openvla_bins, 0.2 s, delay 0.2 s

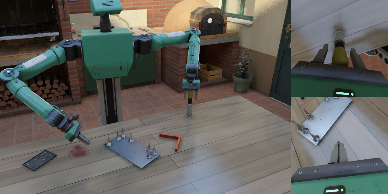R -305 239 1349, 72 63 28, -2 42 -91, 2. L 304 3 1728, 2 91 42, -99 -5 14, 62. Base. Camera 1637, -2 -91 -42

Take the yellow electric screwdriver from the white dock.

128 128 128 128 128 128 0 128 128 128 128 128 128 143 128 128 128
